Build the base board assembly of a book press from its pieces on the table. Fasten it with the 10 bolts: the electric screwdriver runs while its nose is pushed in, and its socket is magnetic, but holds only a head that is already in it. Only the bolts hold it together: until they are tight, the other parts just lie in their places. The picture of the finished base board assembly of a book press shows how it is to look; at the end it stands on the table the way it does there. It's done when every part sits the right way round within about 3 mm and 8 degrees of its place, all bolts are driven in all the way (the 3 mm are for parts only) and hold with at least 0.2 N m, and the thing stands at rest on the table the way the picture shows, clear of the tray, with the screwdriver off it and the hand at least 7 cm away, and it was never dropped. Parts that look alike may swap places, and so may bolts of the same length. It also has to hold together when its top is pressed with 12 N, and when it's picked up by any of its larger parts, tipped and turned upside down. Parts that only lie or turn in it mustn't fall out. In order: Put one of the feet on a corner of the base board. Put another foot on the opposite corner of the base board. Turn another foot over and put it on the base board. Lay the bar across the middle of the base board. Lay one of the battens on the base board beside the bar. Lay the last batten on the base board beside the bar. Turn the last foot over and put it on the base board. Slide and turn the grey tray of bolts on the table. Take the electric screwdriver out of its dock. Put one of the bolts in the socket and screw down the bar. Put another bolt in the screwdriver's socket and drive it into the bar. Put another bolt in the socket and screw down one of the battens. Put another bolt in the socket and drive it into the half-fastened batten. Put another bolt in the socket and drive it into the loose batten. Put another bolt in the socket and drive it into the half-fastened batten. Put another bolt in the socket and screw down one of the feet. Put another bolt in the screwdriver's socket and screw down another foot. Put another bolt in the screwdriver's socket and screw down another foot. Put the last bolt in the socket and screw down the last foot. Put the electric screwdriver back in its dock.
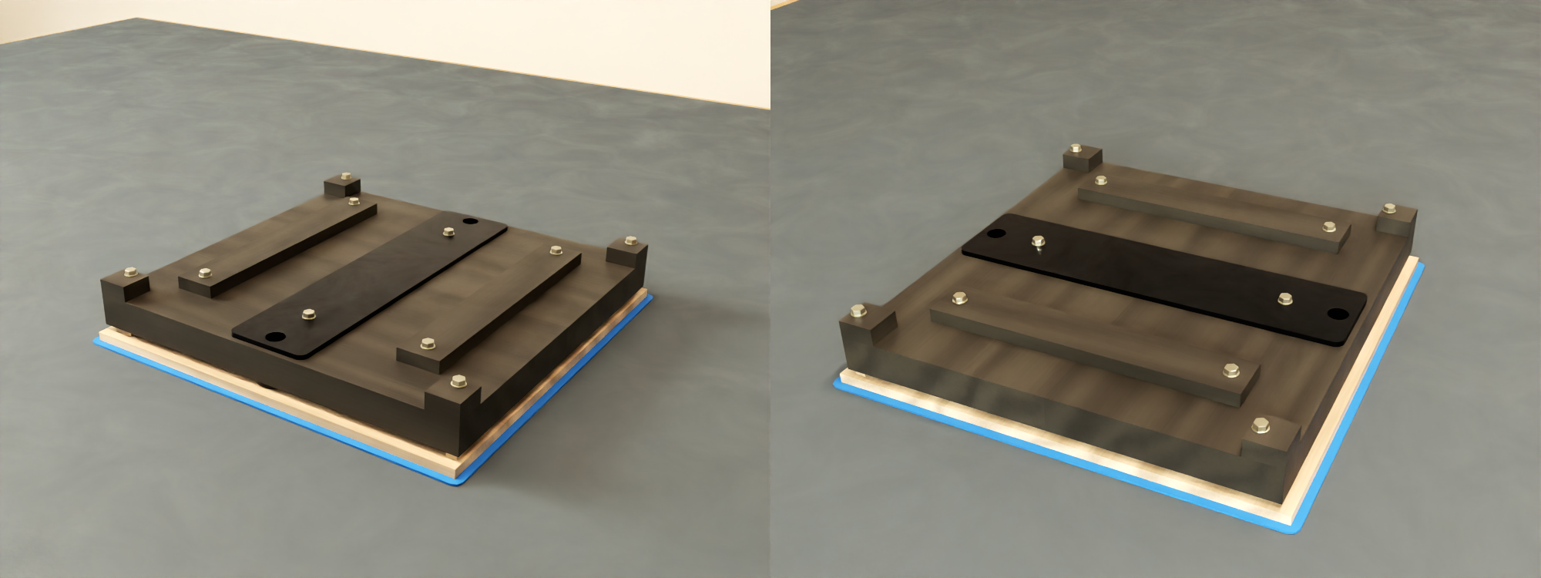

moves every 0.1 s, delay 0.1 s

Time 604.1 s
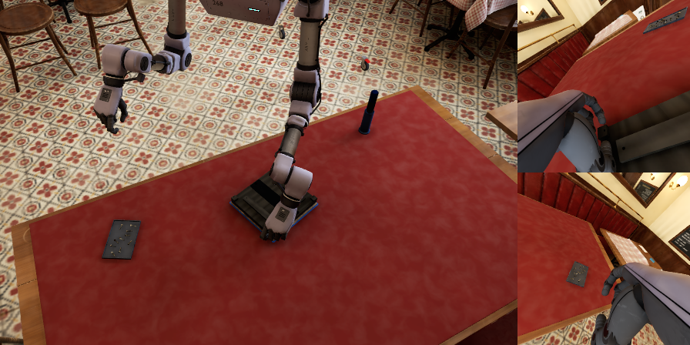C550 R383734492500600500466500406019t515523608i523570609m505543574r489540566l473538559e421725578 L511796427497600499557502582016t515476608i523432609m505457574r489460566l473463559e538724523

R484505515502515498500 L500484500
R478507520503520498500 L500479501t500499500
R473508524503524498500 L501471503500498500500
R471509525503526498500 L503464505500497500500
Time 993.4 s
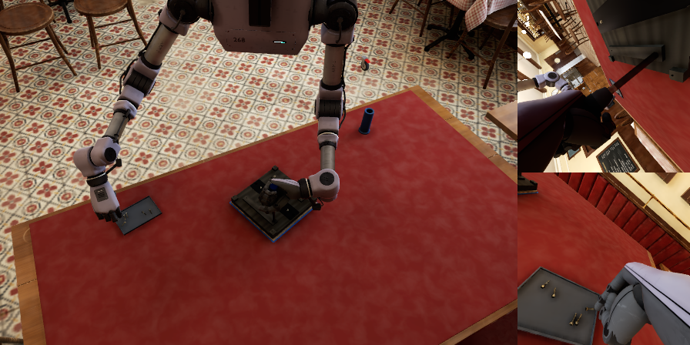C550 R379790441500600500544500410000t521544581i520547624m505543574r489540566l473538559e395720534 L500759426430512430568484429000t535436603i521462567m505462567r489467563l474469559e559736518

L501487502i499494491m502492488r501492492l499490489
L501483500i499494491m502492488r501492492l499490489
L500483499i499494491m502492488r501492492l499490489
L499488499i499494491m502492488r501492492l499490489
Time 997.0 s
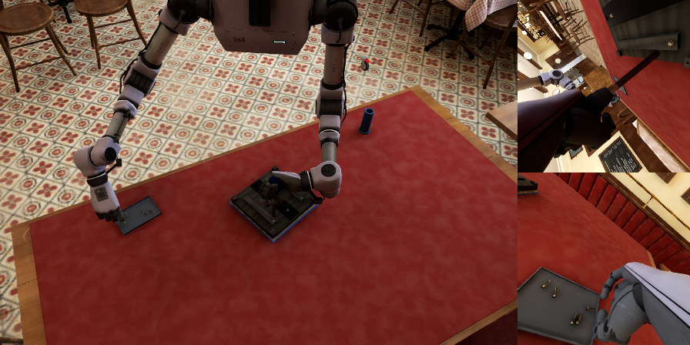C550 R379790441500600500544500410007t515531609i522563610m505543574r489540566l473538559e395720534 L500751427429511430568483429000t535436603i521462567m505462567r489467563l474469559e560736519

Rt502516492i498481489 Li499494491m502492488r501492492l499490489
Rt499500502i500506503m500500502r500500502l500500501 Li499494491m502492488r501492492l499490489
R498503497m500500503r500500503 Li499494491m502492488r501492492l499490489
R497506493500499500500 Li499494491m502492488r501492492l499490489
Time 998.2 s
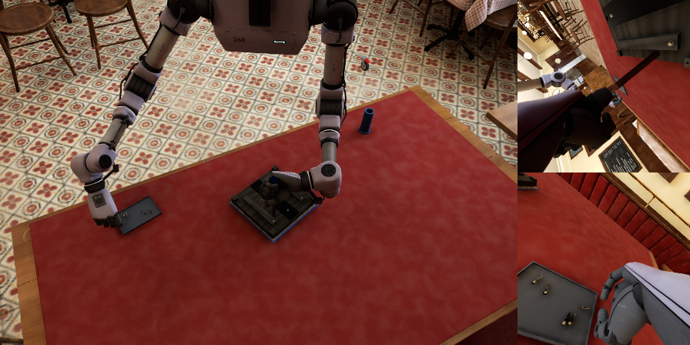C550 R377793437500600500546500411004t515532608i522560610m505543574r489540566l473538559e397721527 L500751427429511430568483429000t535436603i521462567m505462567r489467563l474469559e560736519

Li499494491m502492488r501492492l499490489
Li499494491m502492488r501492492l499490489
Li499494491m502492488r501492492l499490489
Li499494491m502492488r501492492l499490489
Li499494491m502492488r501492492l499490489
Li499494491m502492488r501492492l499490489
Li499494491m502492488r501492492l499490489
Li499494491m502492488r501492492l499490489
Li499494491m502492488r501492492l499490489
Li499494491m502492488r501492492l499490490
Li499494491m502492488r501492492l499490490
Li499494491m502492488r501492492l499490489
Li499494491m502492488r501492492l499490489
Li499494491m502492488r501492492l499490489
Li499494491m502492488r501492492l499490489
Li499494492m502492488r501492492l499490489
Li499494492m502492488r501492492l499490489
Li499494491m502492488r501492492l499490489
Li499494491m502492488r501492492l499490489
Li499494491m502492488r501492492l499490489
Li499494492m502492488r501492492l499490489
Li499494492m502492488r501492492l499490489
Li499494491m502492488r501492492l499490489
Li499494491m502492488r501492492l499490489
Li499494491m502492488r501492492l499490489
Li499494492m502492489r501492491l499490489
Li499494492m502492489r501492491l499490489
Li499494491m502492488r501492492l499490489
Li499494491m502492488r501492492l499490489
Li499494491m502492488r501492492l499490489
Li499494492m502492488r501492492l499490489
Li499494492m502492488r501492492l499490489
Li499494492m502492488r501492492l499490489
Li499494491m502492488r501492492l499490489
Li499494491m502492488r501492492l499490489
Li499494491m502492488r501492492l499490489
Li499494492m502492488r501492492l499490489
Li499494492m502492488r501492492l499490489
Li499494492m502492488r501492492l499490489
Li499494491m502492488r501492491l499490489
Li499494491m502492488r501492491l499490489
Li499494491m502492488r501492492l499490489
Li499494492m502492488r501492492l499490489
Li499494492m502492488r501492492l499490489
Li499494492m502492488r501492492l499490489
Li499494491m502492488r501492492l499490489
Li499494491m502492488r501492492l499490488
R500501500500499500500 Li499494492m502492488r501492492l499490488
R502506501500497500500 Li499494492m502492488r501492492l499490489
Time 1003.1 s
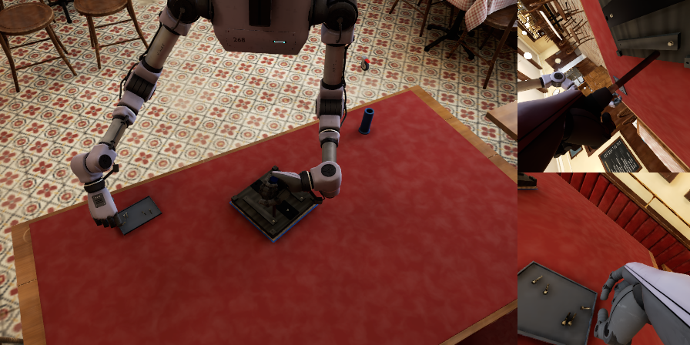C550 R377793437500600500546500411004t515532608i522560610m505543574r489540566l473538559e397721527 L500751427429511430568483429000t535436603i521462567m505462567r489467563l474469559e560736519

R505510502500495500500 Li499494492m502492488r501492492l499490489
R506513503500494500500 Li499494492m502492488r501492492l499490489
R506514502500495500500 Li499494492m502492488r501492492l499490489
R504512501500497500500 Li499494491m502492488r501492492l499490489
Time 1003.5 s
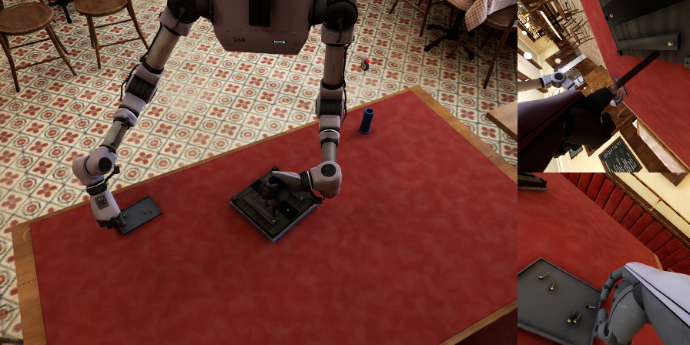C550 R378796438500600500550500414004t515532608i522560610m505543574r489540566l473538559e398722525 L500751427429511430568483429000t535436603i521462567m505462567r489467563l474469559e560736519

R501510500 Li499494491m502492488r501492492l499490489
R499508500 Li499494492m502492488r501492492l499490489
R500505500 Li499494492m502492488r501492492l499490489
R500504500 Li499494492m502492488r501492492l499490489
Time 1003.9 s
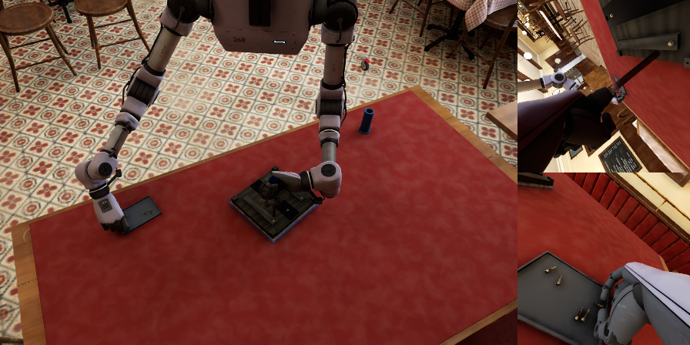C550 R379801439500600500554500416004t515532608i522560610m505543574r489540566l473538559e400722523 L500751427429511430568483429000t535436603i521462567m505462567r489467563l474469559e560736519

R500503500t500504500i500498500 Li499494492m502492488r501492492l499490489
Rt500506500i499495500 Li499494492m502492488r501492492l499490489
Li499494492m502492488r501492492l499490489
Rt500503500i499495500 Li499494492m502492488r501492492l499490489
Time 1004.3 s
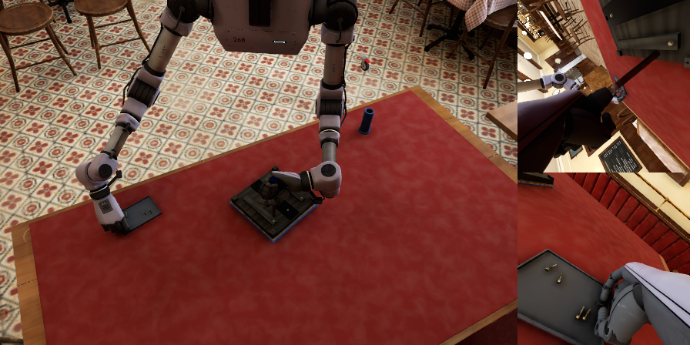C550 R379802438500600500554500416000t515536608i522558610m505543574r489540566l473538559e400722522 L500751427429511430568483429000t535436603i521462567m505462567r489467563l474469559e560736519

Rt500502500i499495500 Li499494492m502492488r501492492l499490489
Rt500503500i499495500 Li499494492m502492488r501492492l499490489
Rt500503500 Li499494492m502492488r501492492l499490489
Rt500499500i500499500 Li499494492m502492488r501492492l499490489
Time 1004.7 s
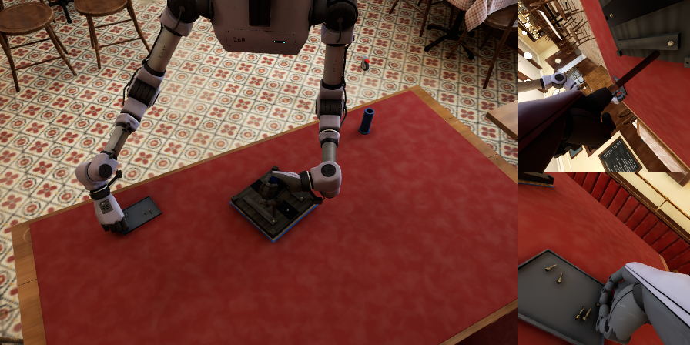C550 R379802438500600500554500416000t515539608i521552610m505543574r489540566l473538559e400722522 L500751427429511430568483429000t535436603i521462567m505462567r489467563l474469559e560736519

Rt502507496i500492495m500500498r500500498l500500499 Li499494492m502492488r501492492l499490489
Rt503515491i499486489m500500497r500500497l500500497 Li499494492m502492488r501492492l499490489
Rt504519488i499482485m500500497r500500497 Li499494492m502492488r501492492l499490489
Rt504517490i499484487m500500497r500500497l500500498 Li499494491m502492488r501492492l499490489
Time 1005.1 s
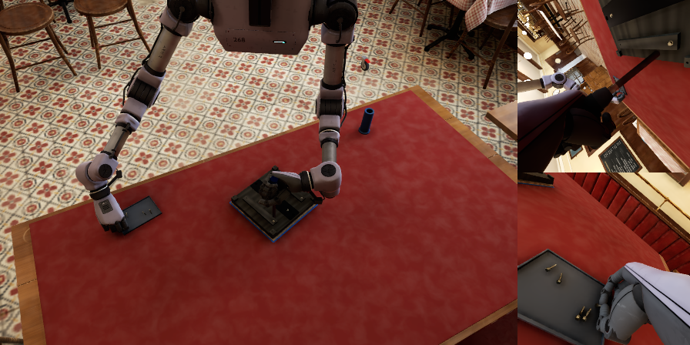C550 R379802439500600500554500416000t515540607i521550609m505543572r489540564l473538558e400722522 L500751427429511430568483429000t535436603i521462567m505462567r489467563l474469559e560736519

Rt505514492i499486490m500500497r500500497l500500498 Li499494491m502492488r501492492l499490489
R500499500t504511494i499489492m500500497r500500497l500500498 Li499494492m502492488r501492492l499490489
R500498500t504508496i500491494m500500497l500500498 Li499494492m502492488r501492492l499490489
R500498500t503505498i499494497r500501499l500501499 Li499494492m502492488r501492492l499490489
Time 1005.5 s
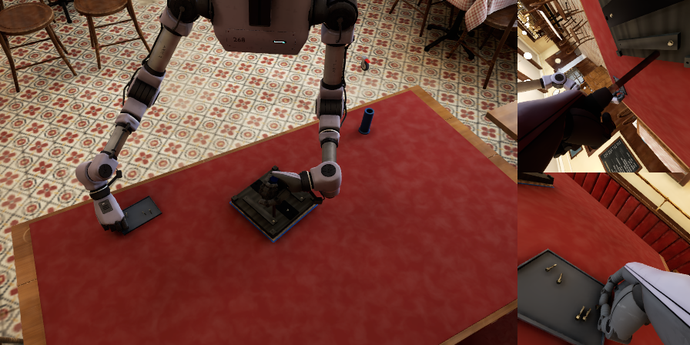C550 R379802439500600500554500416000t514541607i521550609m505543569r489540561l473538556e400722522 L500751427429511430568483429000t535436603i521462567m505462567r489467563l474469559e560736519

R500497499t503502499i500497498m500500501r500501500l500501500 Li499494492m502492488r501492492l499490489
Rr500500502l500500501 Li499494492m502492488r501492492l499490489
Rt503503499m500500502l500500502 Li499494492m502492488r501492492l499490489
Rm500500502r500500502 Li499494492m502492488r501492492l499490489
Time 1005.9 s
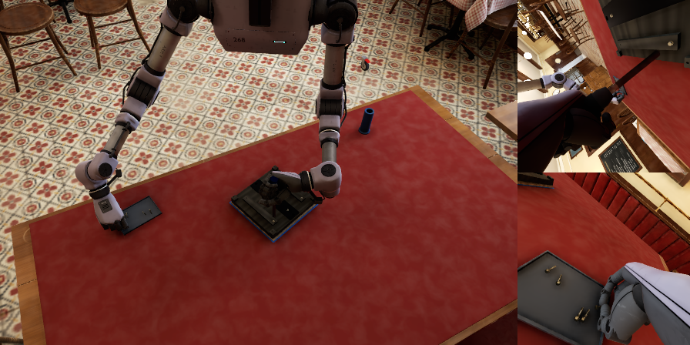C550 R379801438500600500554501416000t514540608i521550609m505543568r488541560l473539555e400722523 L500751427429511430568483429000t535436603i521462567m505462567r489467563l474469559e560736519

Rl500500501 Li499494492m502492488r501492492l499490489
R500499500 Li499494492m502492488r501492492l499490489
Li499494492m502492488r501492492l499490489
R500500500i500496497 Li499494492m502492488r501492492l499490489
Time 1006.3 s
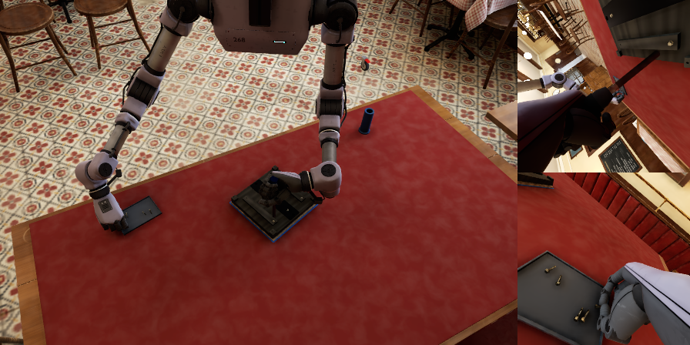C550 R379801438500600500554500416000t514540608i521550609m505543570r489541562l473538556e400722523 L500751427429511430568483429000t535436603i521462567m505462567r489467563l474469559e560736519

Li499494492m502492488r501492492l499490489
R500498500 L500498500500501500500i499494492m502492488r501492492l499490489
R500495500 L499496500499501501500i499494492m502492488r501492492l499490490
R500491500 L499494499499501502500i499494492m502492488r501492492l499490490
R500488500 L499492499498501503500i499494491m502492488r501492492l499490489
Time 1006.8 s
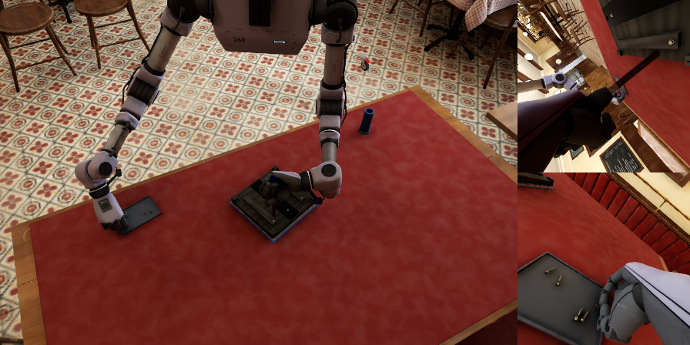C550 R379800438500600500554500416000t514540608i521550609m505543570r489541562l473538556e399722523 L500750427429509430568483428000t535436603i521462567m505462567r489467563l474469559e560736519

R500483500 L499489500497501503500i499494491m502493488r501492492l499490489
R501478500 L498487500497501504500i499494492m502493488r501492492l499490489
R506472498501501497500 L497486500497502505500i499494492m502492488r501492492l499490489
R514467495503502494500 L496483499496503505500i499494492m502492488r501492492l499490489
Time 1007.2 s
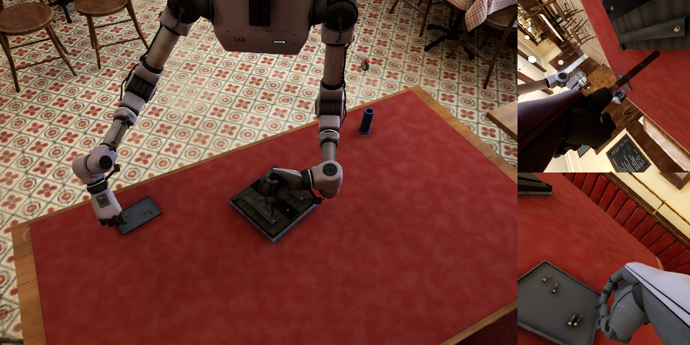C550 R380793438499600500554500416000t514540608i521550609m505543570r489541562l473538556e397721527 L499745427427503431567484428000t535436603i521462567m505462567r489467563l474469560e560736519

R527471490505503489500 L496481498495503506500i499494491m502492488r501492492l499490489
R539479488506505485500 L497480498495502507500i499494491m502492488r501492492l499490489
R545485487507506482500 L497480498495502507500i499494492m502492488r501492492l499490489
R546487487508506482500 L497478499494503507500i499494492m502492488r501492492l499490489
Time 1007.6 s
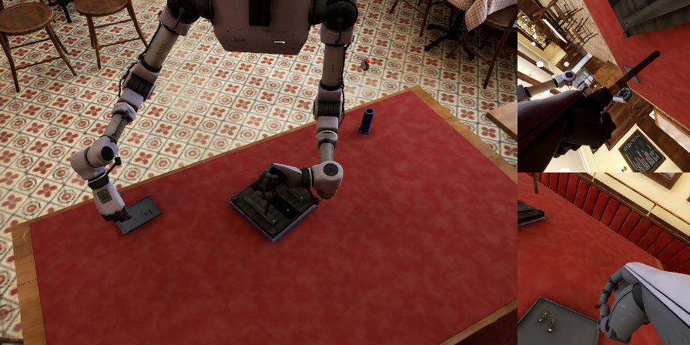C550 R389782436511599505550499414000t515540608i521550609m505543570r489541562l473538556e396721527 L498738426425493434566485427000t535436603i521462567m505462567r489467563l474469560e558736517

R545487485508506482500 L496478498494503507500i499494492m502492488r501492492l499490489
R545488485507506482500 L496479498494503507500i499494491m502492488r501492492l499490489
R545489486507506482500 L496479499494503507500i499494491m502492488r501492491l499490489
R546489486508506482500 L496478499494503508500i499494492m502492488r501492491l499490489
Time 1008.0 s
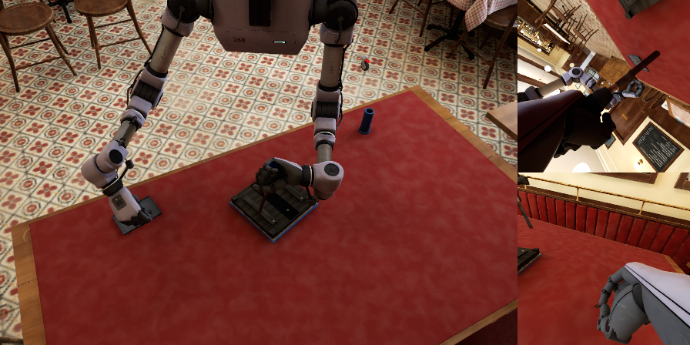C550 R412775429541590514540496408000t515540608i521550609m505543570r489541562l473538556e404724521 L496727426424477439565485425000t535436603i521462567m505462567r489467563l474469560e556736514

R546488486507506482500 L496478498494503508500i499494492m502492488r501492492l499490489
R546488486507505482500 L496478498495503507500i499494492m502492488r501492492l499490489
R546488486507506481500 L496478498495503507500i499494492m502492488r501492492l499490489
R546488485508506481500 L495479498494503507500i499494492m502492488r501492492l499490489
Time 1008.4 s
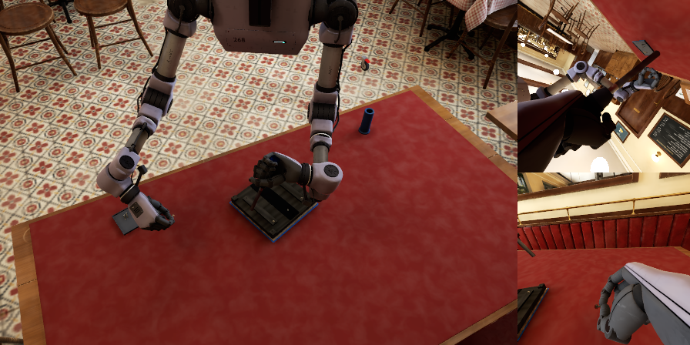C550 R430770424562576518532497405000t515540608i521550609m505543570r489541562l473538556e413727515 L494719425425464444563486424000t535436603i521462567m505462567r489467563l474469560e552735511

R546489486508506482500 L496481499495502506500i499494492m502492488r501492492l499490489
R546489487507506482500t503503498 L497483499495502506500i499494492m502492488r501492492l499490489
R546489488507506482500 L498485499496502505500i499494492m502492488r501492492l499490489
R546490487508506483500 L497487499497502504500i499494491m502492488r501492492l499490489
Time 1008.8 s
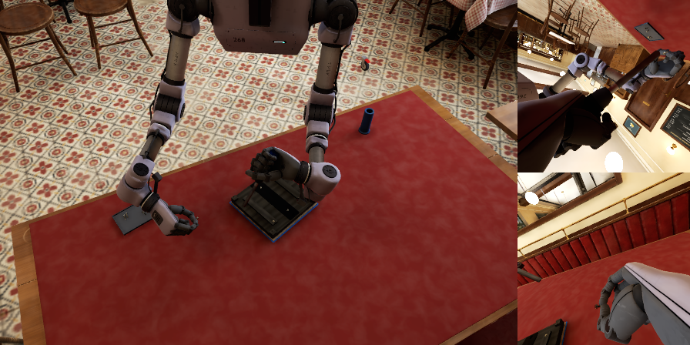C550 R451764418582554520523500403000t515540608i521550609m505543570r489541562l473538556e424730511 L493710425427453450562486423000t535436603i521462567m505462567r489467563l474469560e549734507

R541491488507505485500 L498489499497501503500i499494491m502492488r501492492l499490489
R537492490505505486500 L498491499498501503500i499494492m502492488r501492492l499490489
R527494493504504490500 L498493500499501502500i499494492m502492488r501492492l499490489
R518495495503503493500t502503499 L499495500499501501500i499494492m502492488r501492492l499490489
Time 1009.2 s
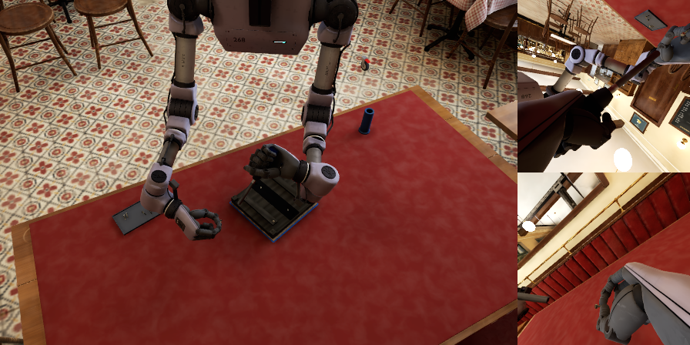C550 R473759412595527517515506401000t515540608i521550609m505543570r489541562l473538556e435731508 L492704425429445455561486422000t535436603i521462567m505462567r489467563l474469560e547733505

R508497497 Li499494492m502492488r501492492l499490489
Li499494492m502492488r501492492l499490489
L499500500500500500500i499494492m502492488r501492492l499490489
Li499494492m502492488r501492492l499490488
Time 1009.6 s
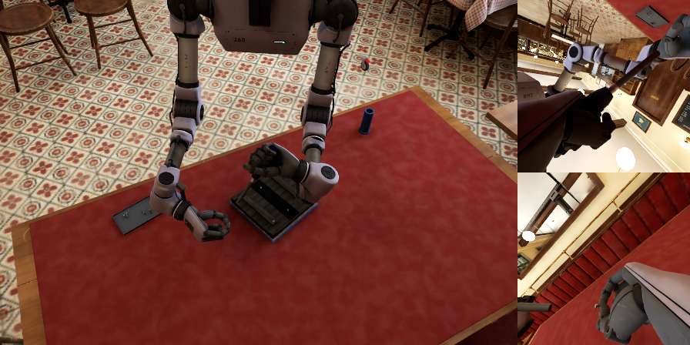C550 R478757411597521515513508401000t515540608i521550609m505543570r489541562l473538556e439731507 L492702425430444456560486422000t535436603i521462567m505462567r489467563l474469560e546733504

R500500500 Li499494492m502492488r501492492l499490488
L500499499i499494492m502492488r501492492l499490489
Li499494492m502492488r501492492l499490489
Li499494492m502492488r501492492l499490489
Li499494492m502492488r501492492l499490489
Li499494492m502492488r501492492l499490489
Li499494492m502492488r501492492l499490489
Li499494492m502492488r501492492l499490489
Li499494492m502492488r501492492l499490489
Li499494492m502492488r501492492l499490489
Li499494492m502492488r501492492l499490489
Li499494492m502492488r501492492l499490489
Li499494492m502492488r501492492l499490489
Li499494492m502492488r501492492l499490489
Li499494492m502492488r501492492l499490489
Li499494492m502492488r501492492l499490489
Li499494492m502492488r501492492l499490489
Li499494492m502492488r501492492l499490489
Li499494492m502492488r501492492l499490489
Li499494492m502492488r501492492l499490489
Li499494492m502492488r501492492l499490489
Li499494492m502492488r501492492l499490489
Li499494492m502492488r501492492l499490489
Li499494492m502492488r501492492l499490489
Li499494492m502492488r501492492l499490489
Li499494492m502492488r501492492l499490489
Li499494492m502492489r501492492l499490489
Li499494492m502492489r501492492l499490489
Li499494492m502492488r501492492l499490489
Li499494492m502492488r501492492l499490489
Li499494492m502492488r501492492l499490489
Li499494492m502492489r501492492l499490490
Li499494492m502492489r501492492l499490490
Li499494492m502492488r501492492l499490489
Li499494492m502492488r501492492l499490489
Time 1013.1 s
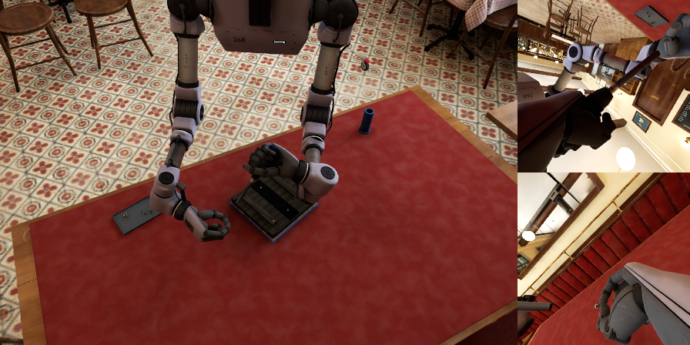C550 R478757411597521515513508401000t515540608i521550609m505543570r489541562l473538556e439731508 L492702425430444456560486422000t535436603i521462567m505462567r489467563l474469560e546733504

Li499494492m502492488r501492492l499490489
Li499494492m502492488r501492492l499490489
Li499494492m502492488r501492492l499490489
Li499494492m502492488r501492492l499490489
Li499494492m502492489r501492492l499490489
Li499494492m502492489r501492492l499490489
R501500500500499501500 L499501501499500498500i499494492m502492488r501492492l499490489
R503500500500497504500 L496503502498499496500i499494492m502492488r501492492l499490489
R505500500500494508500 L492507504496499493500i499494492m502492488r501492492l499490489
R507500500500491513500 L488510507493498489500i499494492m502492488r501492492l499490489
R508500499500490515500 L486512508492498487500i499494492m502492488r501492492l499490489
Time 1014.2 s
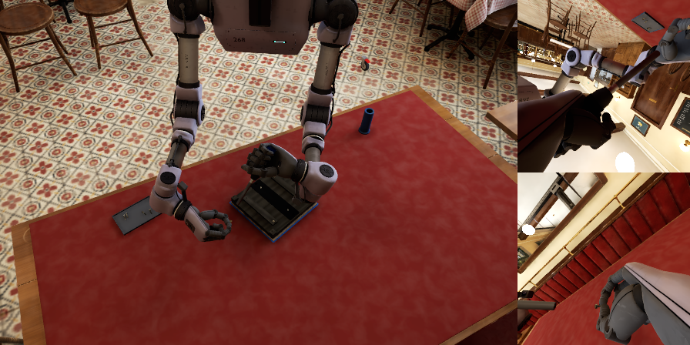C550 R479757411594527519517509402000t515540608i521550609m505543570r489541562l473538556e440731506 L490704426427446457560480423000t535436603i521462567m505462567r489467563l474469559e546733505

R508500500500490514500 L486513508492498487500i499494492m502492488r501492492l499490489
R507498502500491511500 L488511507493498488500i499494492m502492488r501492492l499490489
R506495504500494508500 L491508505495499491500i499494492m502492488r501492492l499490489
R506492506500497504500 L495504502497500495500i499494492m502492489r501492492l499490489
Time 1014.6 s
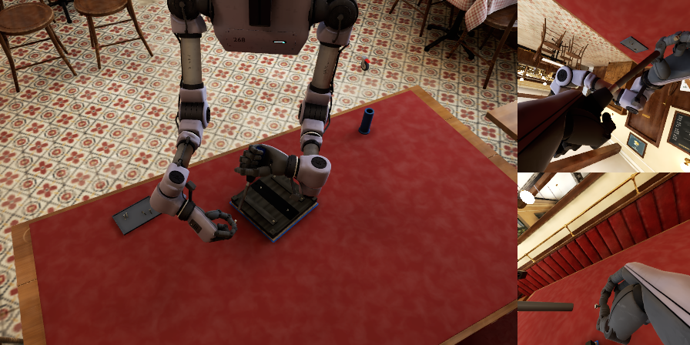C550 R482758412584545532529514405000t515540608i521550609m505543570r489541562l473538556e445728500 L484710430420455460558460429000t535436603i521461567m505462567r489467563l474469559e545734508

R505492506 Li499494491m502492489r501492492l499490489
R503493504 Li499494491m502492489r501492492l499490489
R501496502 Li499494492m502492488r501492492l499490489
L500500500i499494492m502492488r501492492l499490489
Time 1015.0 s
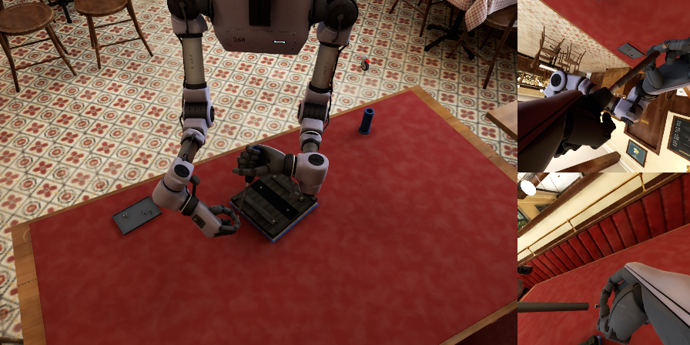C550 R484755414581548534530515406000t515540608i521550609m505543570r489541562l473538556e448729501 L482711430418457462556456430000t535436603i521462567m505462567r489467563l474469559e544734508

Li499494492m502492488r501492492l499490489
Li499494492m502492489r501492492l499490489
Li499494492m502492489r501492492l499490489
Li499494491m502492489r501492492l499490489
Li499494491m502492488r501492492l499490489
Li499494492m502492488r501492492l499490489
Li499494492m502492489r501492492l499490489
Li499494492m502492489r501492492l499490489
Li499494492m502492489r501492492l499490489
Li499494492m502492488r501492492l499490489
Li499494491m502492488r501492492l499490489
Li499494491m502492489r501492492l499490489
Li499494492m502492489r501492492l499490488
Ri500495497 Li499494492m502492489r501492492l499490488
Li499494492m502492489r501492492l499490489
Li499494492m502492489r501491492l499490489
Li499494492m502492489r501491492l499490489
Li499494492m502492488r501492492l499490489
Li499494492m502492488r501492492l499490489
Li499494492m502492489r501492492l499490489
Li499494492m502492489r501492492l499490489
Li499494492m502492489r501492492l499490489
Li499494492m502492488r501492492l499490489
Li499494492m502492488r501492492l499490489
Li499494492m502492489r501492492l499490489
Li499494492m502492489r501492492l499490489
Li499494491m502492489r501492492l499490489
Li499494491m502492488r501492492l499490489
Li499494492m502492488r501492492l499490489
Li499494492m502492489r501492492l499490489
Li499494492m502492489r501492492l499490489
Li499494492m502492489r501492492l499490489
Li499494492m502492488r501492492l499490489
Li499494492m502492488r501492492l499490489
Li499494492m502492488r501492492l499490489
Li499494492m502492489r501492492l499490489
Li499494492m502492489r501492492l499490489
Li499494492m502492489r501492492l499490489
Rt501504499i500497498 Li499494492m502492488r501492492l499490489
R501498501501499499500 Li499494492m502492488r501492492l499490489
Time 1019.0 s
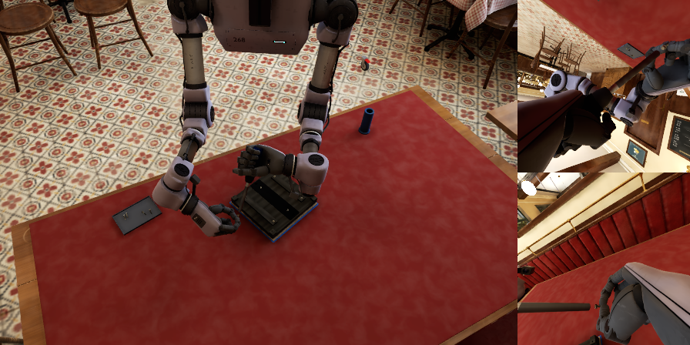C550 R484754415581547534531515406000t515540608i521550609m505543570r489541562l473538556e448729502 L482711430418457462556456430000t535436603i521462567m505462567r489467563l474469559e544734508

R501496502501498498500 Li499494492m502492489r501492492l499490489
R501495502501498498500t501503498 Li499494492m502492489r501492492l499490489
R501496502501498498500 Li499494492m502492489r501492492l499490489
R501497502501498499500 Li499494492m502492488r501492492l499490490
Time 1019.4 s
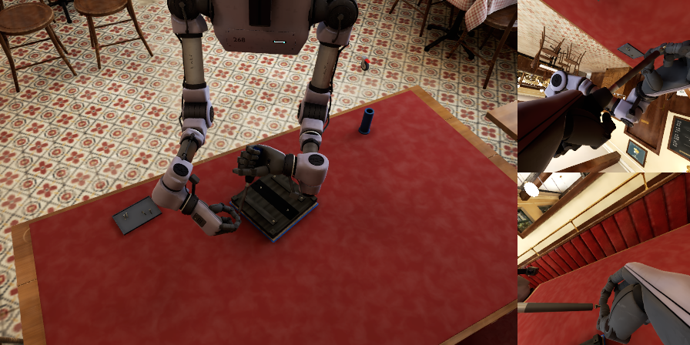C550 R484753415581546536533515407000t515540608i521550610m505543570r489541562l473538556e448729501 L482711430418457462556456430000t535436603i521462567m505462567r489467563l474469559e544734508

R500498502 Li499494492m502492488r501492492l499490490
R500498501 Li499494492m502492488r501492492l499490489
R500499500 Li499494492m502492489r501492492l499490489
Li499494491m502492489r501492492l499490489
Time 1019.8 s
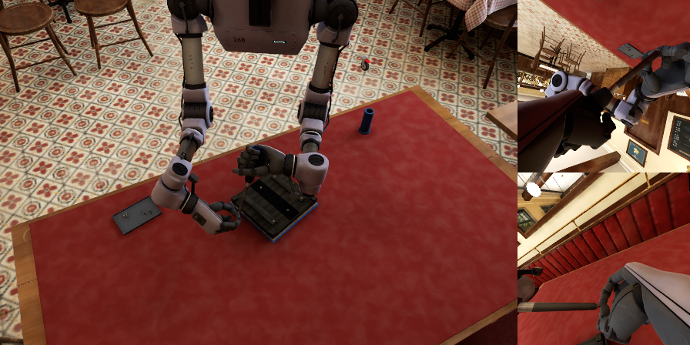C550 R484752416581544538535516408000t515540608i521550609m505543570r489541562l473538556e448729501 L482711430418457462556456430000t535436603i521461567m505462567r489467563l474469560e544734508

R501499499 Li499494491m502492489r501492492l499490489
R501500500 Li499494492m502492489r501492492l499490489
Li499494492m502492489r501492492l499490489
R500500501 Li499494492m502492489r501492492l499490489
